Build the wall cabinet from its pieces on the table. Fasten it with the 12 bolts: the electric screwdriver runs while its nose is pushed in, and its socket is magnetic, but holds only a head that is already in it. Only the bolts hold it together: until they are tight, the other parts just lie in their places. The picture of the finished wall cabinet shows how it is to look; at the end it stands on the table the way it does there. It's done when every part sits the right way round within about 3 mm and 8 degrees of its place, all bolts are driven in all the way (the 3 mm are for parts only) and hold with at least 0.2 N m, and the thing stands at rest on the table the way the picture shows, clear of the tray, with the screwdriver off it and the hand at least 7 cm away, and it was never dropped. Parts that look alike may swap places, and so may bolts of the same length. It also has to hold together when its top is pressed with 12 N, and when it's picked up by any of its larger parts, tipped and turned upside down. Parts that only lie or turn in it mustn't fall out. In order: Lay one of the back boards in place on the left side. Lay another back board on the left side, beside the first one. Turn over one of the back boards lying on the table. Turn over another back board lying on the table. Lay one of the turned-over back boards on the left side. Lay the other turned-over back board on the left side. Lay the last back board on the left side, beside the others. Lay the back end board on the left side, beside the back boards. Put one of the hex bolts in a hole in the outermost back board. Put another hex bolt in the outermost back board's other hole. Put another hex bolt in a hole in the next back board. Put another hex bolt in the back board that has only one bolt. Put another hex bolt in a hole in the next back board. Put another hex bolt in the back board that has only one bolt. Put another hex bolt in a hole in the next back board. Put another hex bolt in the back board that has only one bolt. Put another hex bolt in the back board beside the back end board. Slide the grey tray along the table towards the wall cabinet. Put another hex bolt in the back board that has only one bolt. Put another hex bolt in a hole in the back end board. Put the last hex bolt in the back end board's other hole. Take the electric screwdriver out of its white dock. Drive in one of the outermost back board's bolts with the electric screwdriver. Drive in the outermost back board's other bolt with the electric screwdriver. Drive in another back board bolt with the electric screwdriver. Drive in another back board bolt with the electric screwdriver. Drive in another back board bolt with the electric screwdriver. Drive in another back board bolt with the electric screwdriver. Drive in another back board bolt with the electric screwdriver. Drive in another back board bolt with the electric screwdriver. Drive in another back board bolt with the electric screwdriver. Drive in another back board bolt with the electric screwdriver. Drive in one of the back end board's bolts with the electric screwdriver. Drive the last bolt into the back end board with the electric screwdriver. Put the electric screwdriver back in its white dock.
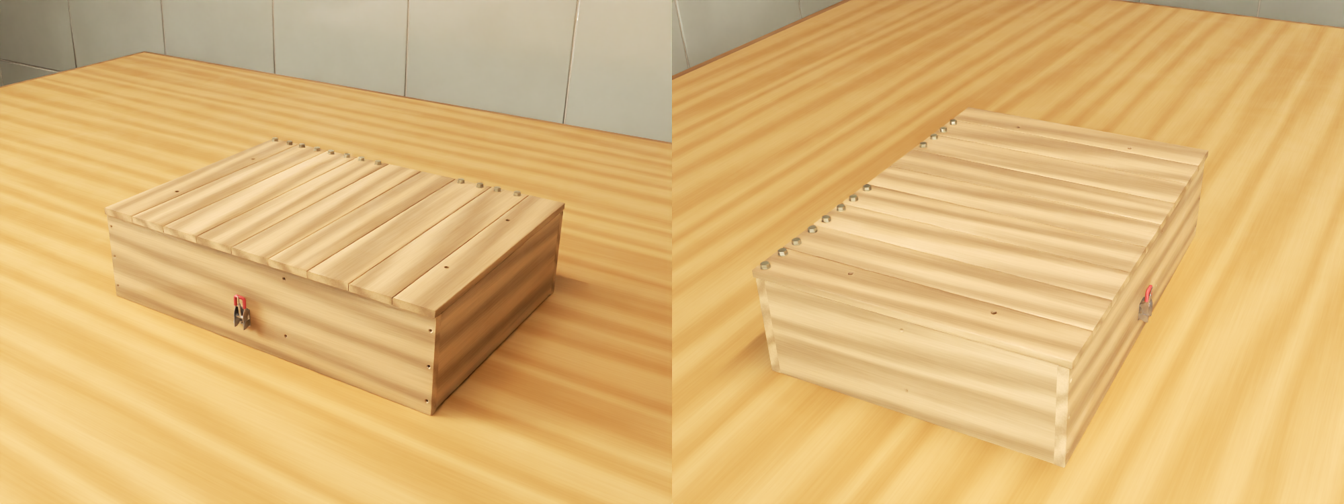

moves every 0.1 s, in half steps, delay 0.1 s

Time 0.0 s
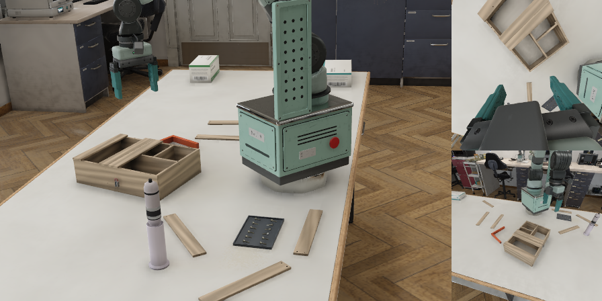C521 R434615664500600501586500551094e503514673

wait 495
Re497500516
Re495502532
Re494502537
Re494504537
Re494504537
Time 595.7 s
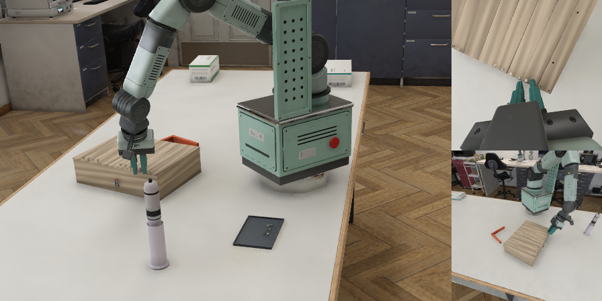C521 R431668656496593536600502507010e477545645

R500494500
R498490498
R505488493500494500500
R514488490498488500500
R513492492498490500500e503484517
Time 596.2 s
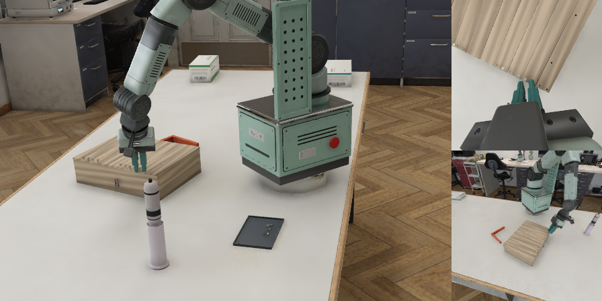C521 R432666656495593536600502509010e479544645

Re488492537
Re480500545
Re480502549
Re479504551
Re479508553
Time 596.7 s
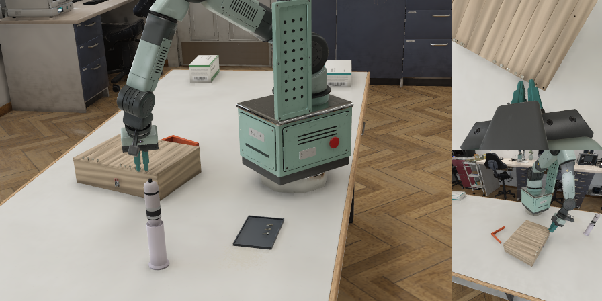C521 R433665655494593535599502513010e476542654

Re479510555
R502502498500496500516e479512551
R519502483498480500500
R540504466494462497500e511484498
R557506449492446497500
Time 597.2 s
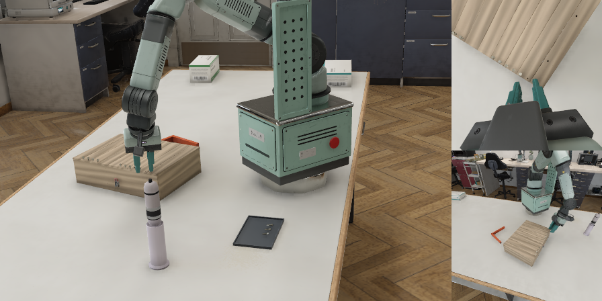C521 R435666653492594534598502519025e472543666

R566508442492436497500
R573512439493432495500e523480469
R575514441493432493500
R574516443493432493500
R572514445495436493500
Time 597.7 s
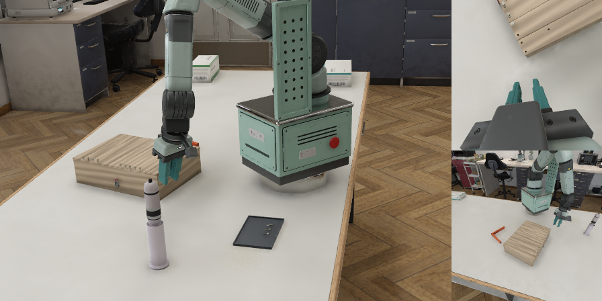C521 R454668637479596517567501574026e478538658

R574514447495436491500
R578516446498432489500
R580516446498430489500
R577512450498432489500
R579510450500432490500
